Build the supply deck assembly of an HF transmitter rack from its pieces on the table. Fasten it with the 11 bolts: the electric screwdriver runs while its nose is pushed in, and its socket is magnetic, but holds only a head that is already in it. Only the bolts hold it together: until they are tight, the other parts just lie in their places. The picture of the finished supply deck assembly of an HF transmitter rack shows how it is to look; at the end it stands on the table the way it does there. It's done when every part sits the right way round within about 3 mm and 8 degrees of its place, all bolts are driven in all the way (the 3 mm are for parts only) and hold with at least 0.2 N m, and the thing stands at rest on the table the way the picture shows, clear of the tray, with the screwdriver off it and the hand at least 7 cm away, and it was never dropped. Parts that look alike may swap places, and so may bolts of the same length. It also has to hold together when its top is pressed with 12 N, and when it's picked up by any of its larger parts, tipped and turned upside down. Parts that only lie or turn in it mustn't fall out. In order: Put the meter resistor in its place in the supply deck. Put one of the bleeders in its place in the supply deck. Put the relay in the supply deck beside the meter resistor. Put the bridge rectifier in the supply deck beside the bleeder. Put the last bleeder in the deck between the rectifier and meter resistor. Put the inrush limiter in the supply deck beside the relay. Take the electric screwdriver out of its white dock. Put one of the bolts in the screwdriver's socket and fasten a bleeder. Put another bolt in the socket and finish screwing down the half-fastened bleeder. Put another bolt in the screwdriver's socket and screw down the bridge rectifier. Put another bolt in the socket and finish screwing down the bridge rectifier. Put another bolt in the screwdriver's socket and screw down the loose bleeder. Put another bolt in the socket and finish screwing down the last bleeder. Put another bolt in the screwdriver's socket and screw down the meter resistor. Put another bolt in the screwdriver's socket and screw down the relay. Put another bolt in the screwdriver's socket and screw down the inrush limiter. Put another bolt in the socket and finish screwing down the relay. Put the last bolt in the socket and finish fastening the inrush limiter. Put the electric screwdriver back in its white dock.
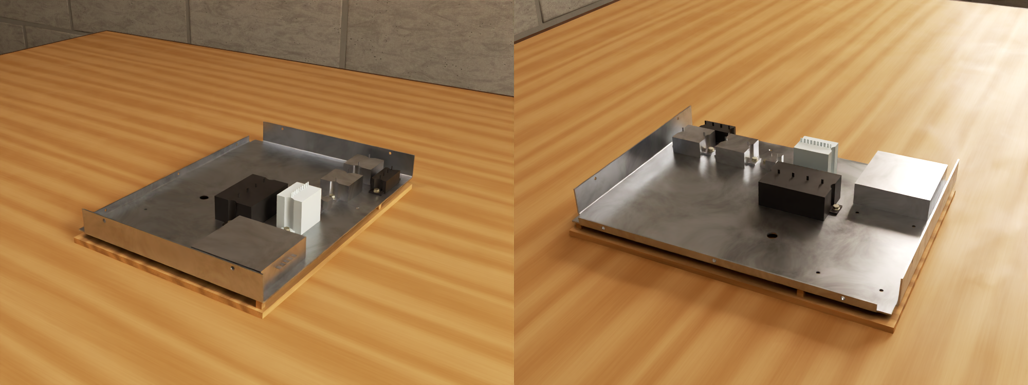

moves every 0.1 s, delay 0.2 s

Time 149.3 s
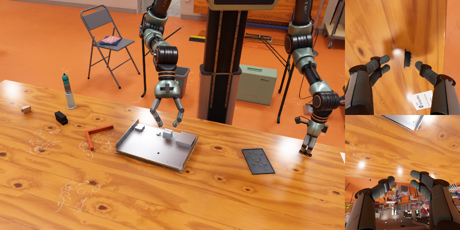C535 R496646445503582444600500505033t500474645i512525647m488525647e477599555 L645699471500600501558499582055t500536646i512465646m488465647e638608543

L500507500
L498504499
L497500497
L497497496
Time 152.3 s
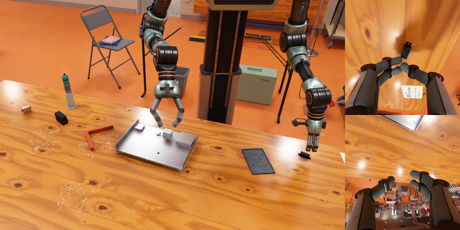C535 R496645445503582444600500505033t500474645i512525647m488525647e477599555 L647694469514598488530508595000t500506638i512490642m488491642e634608550

hold
L501500501
hold
hold
hold
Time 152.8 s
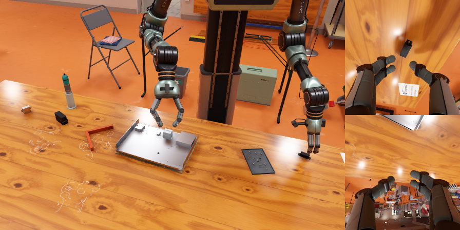C535 R496646445503582444600500505033t500474645i512525647m488525647e477599555 L648694469515598486527510596030t500524645i512477647m488477646e634607551

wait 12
L501506500500499500500
L502515499
L503518498
L503517498
L502513499
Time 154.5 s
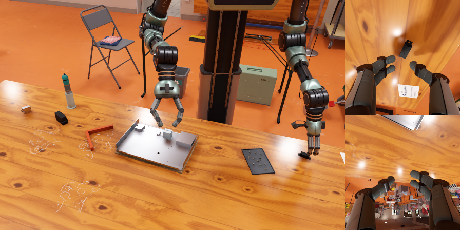C535 R496646445503582444600500505033t500474645i512525647m488525647e477599555 L649699469516598486526510596030t500524645i512477647m488477646e634608548

L501509499
L501505500
hold
L500500500500500500500
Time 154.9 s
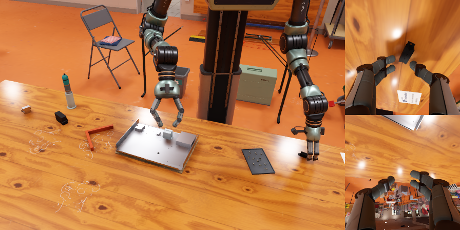C535 R496646445503582444600500505033t500474645i512525647m488525647e477599555 L649704468516598486526510596030t500524645i512477647m488477646e634608546

hold
hold
hold
hold
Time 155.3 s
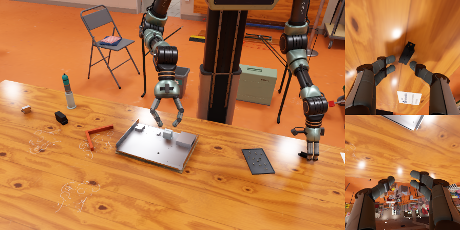C535 R496646445503582444600500505033t500474645i512525647m488525647e477599555 L649704468516598486526509596030t500524645i512477647m488477646e634608545

L500501501t500500501i500501500
Lt500496501i500505500m500504501
hold
Lt500495500i500506500m500505500
Lt500494500i500506500m500506500
Lt500493500i500506500m500506500
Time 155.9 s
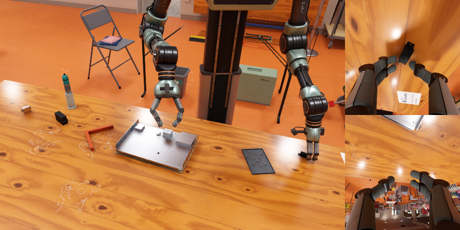C535 R496645445503582443600500505033t500474645i512525647m488525647e477599555 L649704468516598487526509596024t500522646i512482647m488481647e634608545

Li500506500m500506500
L500502498t500493499i500506500m500506500
Lt500493499i500506500m500506500
Lt500497499i500500499m500506499
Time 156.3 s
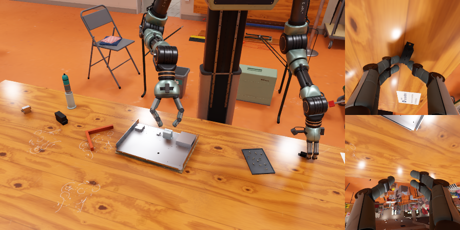C535 R496645445503582443600500505033t500474645i512525647m488525647e477599555 L649704468516598487526509596014t500518647i512488647m488487647e634608545

Li500500499m500506500
Lt500495498i500505498m500502499
Lt500492497i500508498m500502498
Lt500490497i500509498m500503498
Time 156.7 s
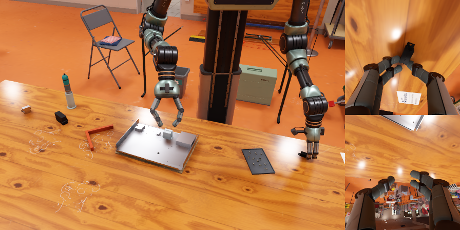C535 R496645445503582443600500505033t500474645i512525647m488525647e477599555 L649704468516598487526509596010t500518646i512488647m488494647e634608545

hold
hold
hold
Li500508497
hold
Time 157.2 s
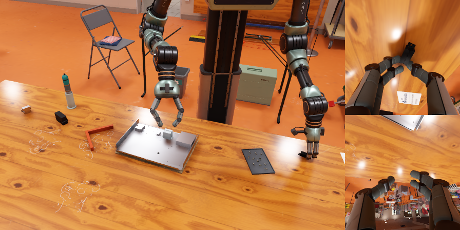C535 R496645445503582443600500505033t500474645i512525647m488525647e477599555 L649704468516598486526509596007t500516646i512489647m488496645e634608545

L500497499
L500488500
L501476500t500493498
L501466501
L501464501
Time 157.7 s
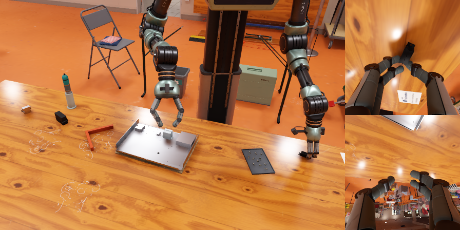C535 R496646444503583444600500505033t500474645i512525647m488525647e477599555 L649701468516598486526509596006t500515646i512487648m488496645e634608548

L500470502
L500480501
L500491501
hold
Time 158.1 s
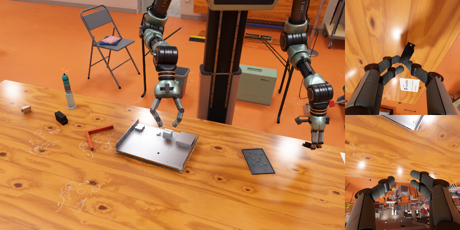C535 R496645445503582443600500505033t500474645i512525647m488525647e477599555 L649687468516598486526510596007t500515646i512488648m488496645e636607552

hold
L500499500
hold
hold
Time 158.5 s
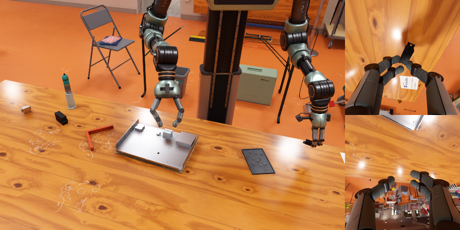C535 R496646445503582444600500505033t500474645i512525647m488525647e477599555 L650686468516598486526509596007t500515646i512488648m488496645e636607552

hold
hold
hold
hold
Li500510496
hold
hold
hold
hold
hold
hold
hold
hold
hold
hold
Lt500494498
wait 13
L500500501500503500500
L499502501500509500500
L498505501500516500500
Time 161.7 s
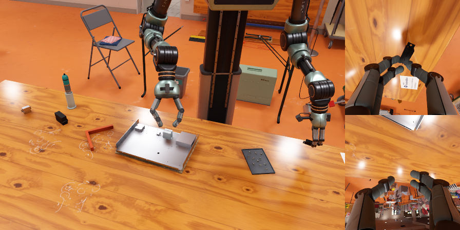C535 R496646445503582444600500505033t500474645i512525647m488525647e477599555 L650686468516598486526509596007t500515646i512488648m488496645e636607552

L497506500500523500500
L496507500500529500500
L496508500500531500500
L496508500500532500500
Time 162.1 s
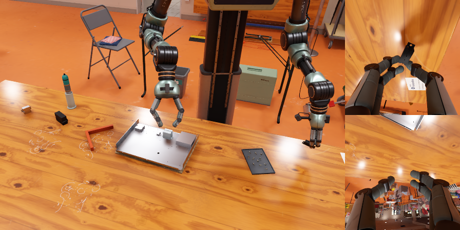C535 R496646445503582444600500505033t500474645i512525647m488525647e477599555 L648688467511598483551509585007t500515646i512488648m488496645e637607553

L495508499500532500500
L496508499499532500500
L496508499499532501500
L496508499500532500500
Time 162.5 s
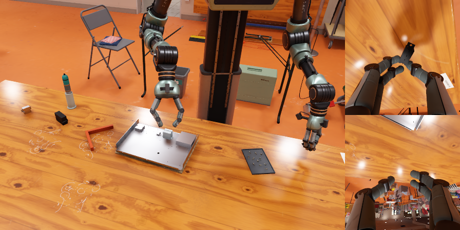C535 R496645445503582444600500505033t500474645i512525647m488525647e477599555 L646692467503598480581509558007t500515646i512488648m488496645e639606553

L496508499500532500500
L496508499500532500500
L496507499500531500500
L496509499500526500500
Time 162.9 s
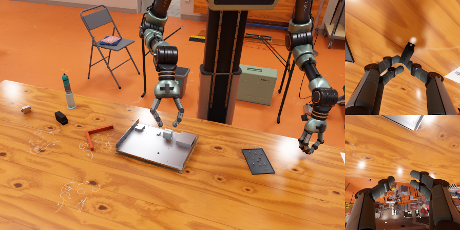C535 R496646445503582444600500505033t500474645i512525647m488525647e477599555 L644696466492598481599510508007t500515646i512488648m488496645e642606549

L497513500500518500500
L498515500500509500500
L500512500
L500507500500501500500
